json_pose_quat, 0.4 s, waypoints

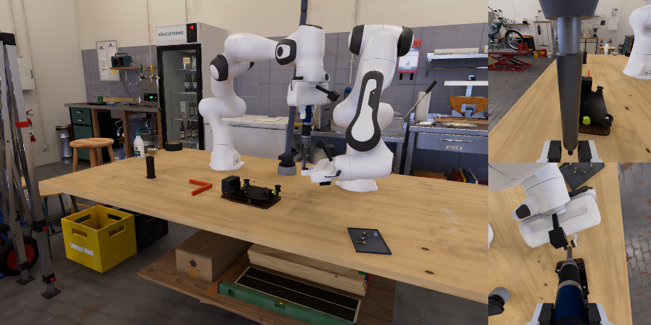R 466 231 1123, 0 0 -100, 97 -26 0, 30. L 464 237 922, 9 -98 -20, -100 -9 0, 16. Camera 1516 540 1229, -86 -45 -25, -47 88 0
{"right": {"position": [0.466, 0.231, 1.123], "rotation": [0.000, -0.793, -0.609, 0.002], "gripper": 0.030}, "left": {"position": [0.464, 0.237, 0.922], "rotation": [0.427, 0.571, -0.522, 0.468], "gripper": 0.016}}

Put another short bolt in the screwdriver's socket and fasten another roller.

{"right": {"position": [0.460, 0.213, 1.138], "rotation": [0.001, -0.793, -0.609, 0.001], "gripper": 0.000}, "left": {"position": [0.466, 0.268, 0.924], "rotation": [0.413, 0.577, -0.536, 0.457]}}
